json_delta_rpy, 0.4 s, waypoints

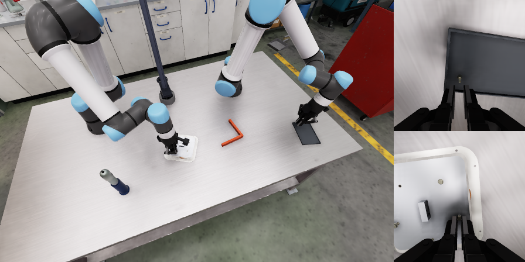R 405 -58 43, 6 7 -100, 82 -58 1, 5. L 471 640 42, -3 -25 -97, 99 -12 1, 12. Camera 871 -69 829, -56 16 -81, 33 94 -4

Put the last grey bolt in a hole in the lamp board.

{"right": {"position": {"x": 0.0, "y": 0.0, "z": -0.1}, "rotation": {"roll": 0.1, "pitch": 0.0, "yaw": 0.0}, "grip": 0.00}, "left": {"position": {"x": 0.4, "y": -1.2, "z": -11.2}, "rotation": {"roll": 0.0, "pitch": 0.0, "yaw": -0.5}}}
